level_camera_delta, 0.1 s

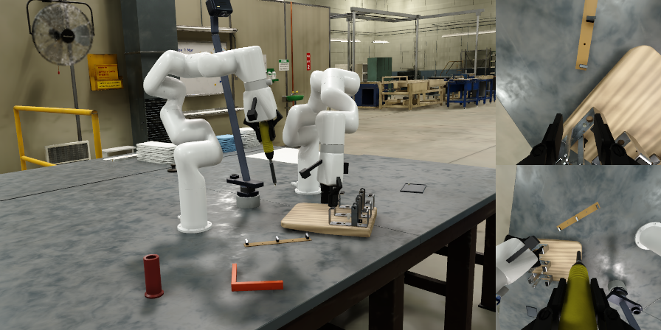R 51 189 1499, 16 99 6, -93 13 33, 33. L 251 404 1454, -7 99 -7, -31 5 95, 42. Camera 538, -1 19 98, 100 4 0

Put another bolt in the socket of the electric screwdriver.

R457490481497501508467 L449517484503506497500
